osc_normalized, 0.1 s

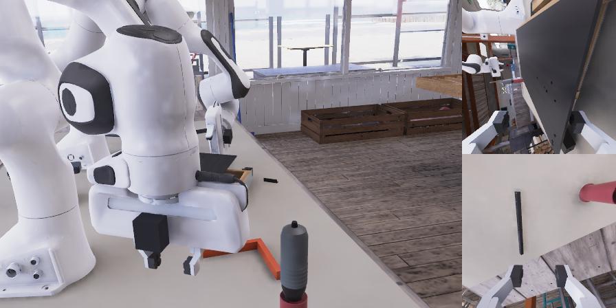R 277 -708 191, 1 1 -100, 86 -51 0, 40. L 458 80 93, -41 -84 -35, 13 33 -94, 76. Camera 260 -1189 486, 19 93 -31, 98 -21 -4

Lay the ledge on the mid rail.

[-0.094, -0.028, -0.085, -0.006, 0.004, 0.062, -0.01, 0.000, 0.000, 0.000, 0.000, 0.000, 0.000, -0.91]
